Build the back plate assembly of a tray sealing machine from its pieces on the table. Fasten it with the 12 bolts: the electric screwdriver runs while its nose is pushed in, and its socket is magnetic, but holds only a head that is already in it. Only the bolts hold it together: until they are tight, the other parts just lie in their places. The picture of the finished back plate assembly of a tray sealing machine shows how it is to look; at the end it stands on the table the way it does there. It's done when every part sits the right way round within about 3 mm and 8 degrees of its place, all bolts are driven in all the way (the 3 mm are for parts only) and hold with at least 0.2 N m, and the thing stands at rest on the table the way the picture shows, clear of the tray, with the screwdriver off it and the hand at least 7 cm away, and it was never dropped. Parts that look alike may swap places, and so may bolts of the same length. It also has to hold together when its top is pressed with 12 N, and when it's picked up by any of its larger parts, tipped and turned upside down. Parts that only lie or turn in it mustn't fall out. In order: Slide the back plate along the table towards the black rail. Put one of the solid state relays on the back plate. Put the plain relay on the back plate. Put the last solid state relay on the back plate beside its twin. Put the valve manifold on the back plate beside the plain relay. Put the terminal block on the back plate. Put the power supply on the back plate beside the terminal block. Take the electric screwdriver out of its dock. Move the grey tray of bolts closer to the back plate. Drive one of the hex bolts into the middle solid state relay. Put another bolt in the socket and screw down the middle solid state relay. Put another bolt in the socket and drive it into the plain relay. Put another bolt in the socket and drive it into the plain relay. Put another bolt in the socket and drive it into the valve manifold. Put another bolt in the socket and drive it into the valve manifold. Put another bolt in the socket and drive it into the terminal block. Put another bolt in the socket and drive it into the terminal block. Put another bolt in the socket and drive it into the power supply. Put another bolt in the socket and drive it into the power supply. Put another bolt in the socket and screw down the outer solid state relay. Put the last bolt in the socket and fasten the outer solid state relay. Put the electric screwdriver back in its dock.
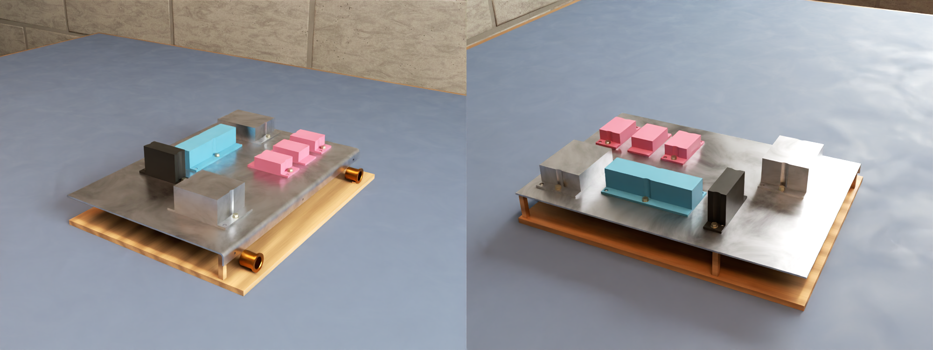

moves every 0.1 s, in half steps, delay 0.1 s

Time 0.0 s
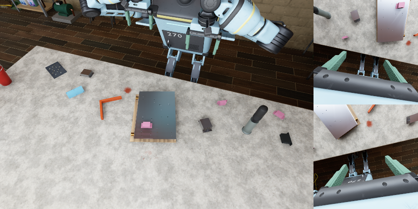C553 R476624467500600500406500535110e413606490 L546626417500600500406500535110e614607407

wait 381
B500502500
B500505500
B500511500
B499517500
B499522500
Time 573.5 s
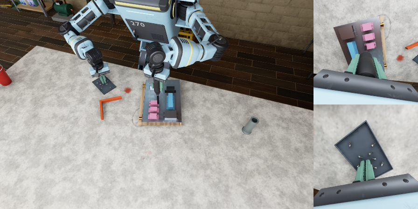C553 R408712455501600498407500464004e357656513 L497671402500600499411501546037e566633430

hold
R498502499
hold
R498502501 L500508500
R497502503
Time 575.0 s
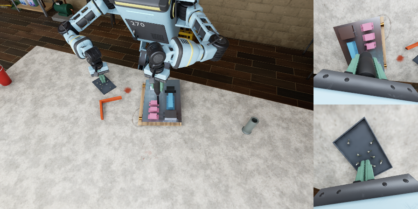C553 R407712456501600498407500464002e356656515 L497672402500600499411501545037e567633430

hold
hold
hold
hold
hold
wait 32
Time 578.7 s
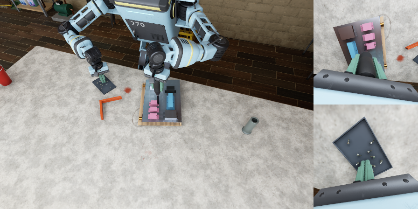C553 R407712456501600498407500464002e356656515 L497672402500600499411501546037e567633430

hold
hold
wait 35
R500500500
R502494499500502500500 L500506500
R505488497499508498500 L500500500
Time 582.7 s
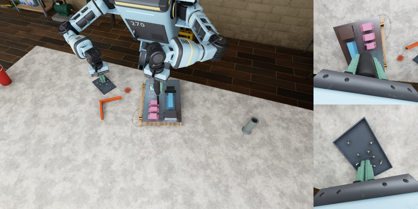C553 R407712456501600498407501464002e356656515 L497672402500600499411501546037e567633430

R510484494496516491500 L500494500
R517484492494526484500e491498510 L502488499
R524484488494538476500 L504478499e504480499
R531484485494548469500 L506462502e506462500
R537488485493556465500 L503454503
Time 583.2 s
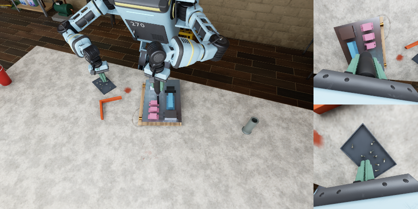C553 R411708454512599493402511484002e354656517 L497669402500600500411500546037e567631430

R538492483496558462500 L496458507e498468499
R536490483498556460500 L484462514e492462498
R534490482503554457500 L469470523
R536490483505552456500 L459478529
R536488481508550455500 L450482532e463482490
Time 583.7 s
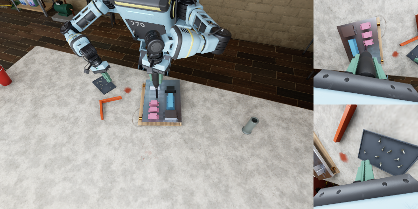C553 R421705450539589478417545534002e354662524 L494659405500600499411500546037e565622429

R538488483511548451500 L445484537e461466492
R535486484513546450500e508526523 L446484539
R533484484518544449500 L446482539
R532484482520540449500 L447484538
R534488482523536446500 L447490538
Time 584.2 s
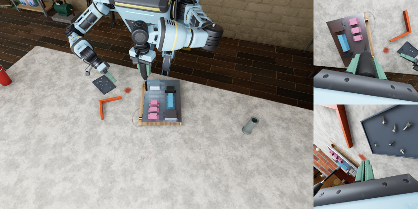C553 R431701444563569464468565568002e356670530 L480655415500600499411501546037e554615427

R534482482523534444500 L445484537
R533484486525532445500 L447484538
R533482486527528445500 L449484538
R531484485529524444500 L449484538
R533484486530520442500 L449486538
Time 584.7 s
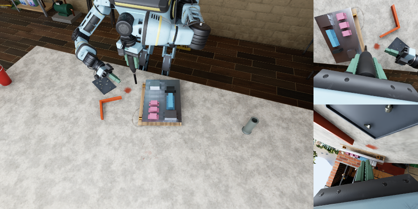C553 R440697440579541455524548585002e363680534 L465651425500600499411501546037e540613426

R532484488529516444500 L449488536
R530486487525512451500 L457494530
R526490486520508462500 L465502524
R524496488513506474500 L477510515
R519498491508504486500 L488516507
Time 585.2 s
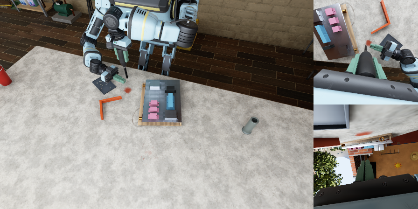C553 R448693436586513450549506587002e373690535 L452650434500600499411500546037e527611428

R512500493 L497516503
R507500496501500498500 L499512502
R504500499 L500506500
hold
hold
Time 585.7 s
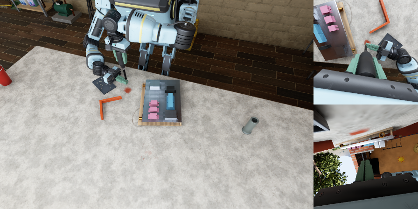C553 R451693434586509449551500586002e376692534 L451654435500600499411500546037e526613427

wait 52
L500498500
L500506500
L500514500
L500516500
L500510500
L500506500
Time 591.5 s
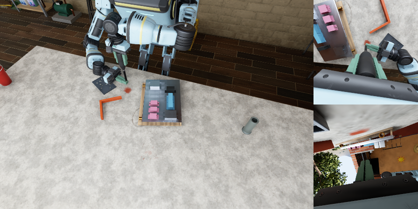C553 R451693434586509449551500586002e376692534 L451656435500600499411500546037e526615427

L498502501
L499502504
L501500504
L504500501
L505498497
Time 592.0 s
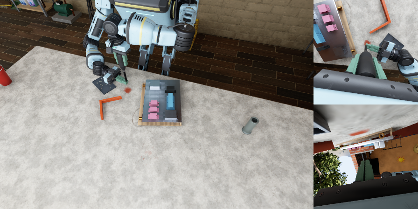C553 R451693435586509449551500586002e376692534 L450658436500600499411501546037e526615427

L503500495
L499500496
L497500497
L496500501
L497500503
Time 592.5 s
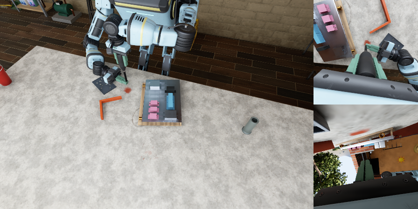C553 R451693434586509449551500586002e376692534 L451657435500600500411500546037e526615427

L500500506
L503500505
L504500501
L502500499
L501500498500498500500
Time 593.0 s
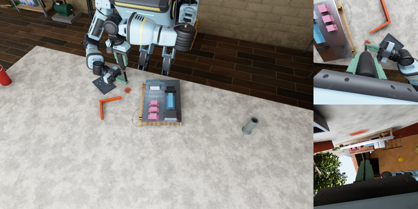C553 R451693435586509449551500586002e376692534 L451657435500600499411500546037e527615427

L499500498500490500500
L498500499500478500500
L500500500500456500500
L500500500500436500500
L500498500500428500500
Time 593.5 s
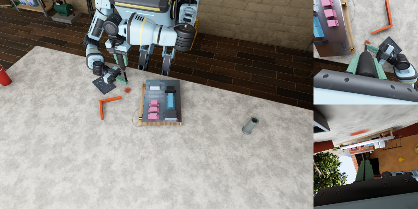C553 R451693434586509449551500586001e376692534 L451657435500600499404500529037e526615427

L500500500498426499500
L498500499498424499500
L498500499500424500500
L500498500500424500500
L500498500500426500500
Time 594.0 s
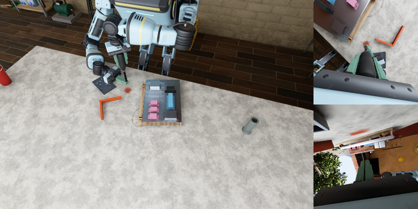C553 R451693434586509449551500586001e376692534 L450658435500600500409500459037e526614427

L500500500500434500500
L500500500500446500500
L500500500500464500500
hold
hold
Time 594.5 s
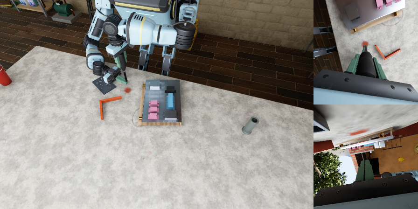C553 R451693434586509449551500586001e376692534 L450658435500600500444500417037e526613427

hold
Le488556497
hold
hold
hold
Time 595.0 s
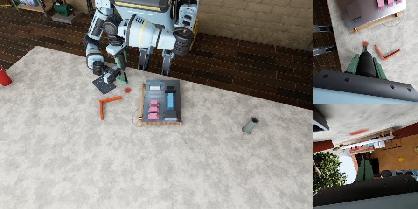C553 R451693434586509449551500586002e376691534 L450658435500600500445500417037e525620427

hold
hold
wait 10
R500500500500500500514
R500500500500500500509
Le502490501
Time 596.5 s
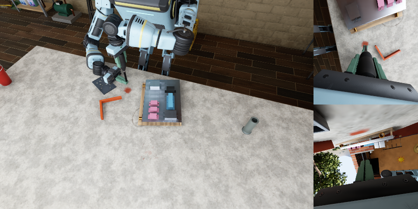C553 R451693434586509449551500586008e376691534 L450658435500600500445500417037e525620427

hold
hold
Le500492500
hold
R498500501 L500496500e502486501
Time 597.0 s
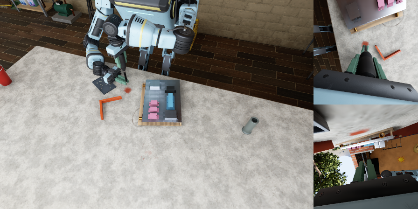C553 R451693434586509449551500586011e377691534 L450658435501600500445500417037e525619427

R498498501
R493498504 L502490501
R485498509 L502484499e504480501
R477500515494498507500e482490514 L513480497e514468502
R471500517488496515500 L529480493
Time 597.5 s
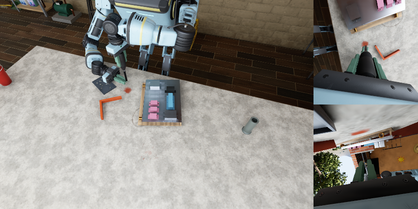C553 R449693436586509449551500586011e375692536 L451656435501600500445500417037e526615427

R469502517478494527500 L549482488
R470510519470490542500 L568492487
R469508515461486552500 L580492486e580496496
R472512513456482559500 L588496486
R474514514453476562500 L593498483
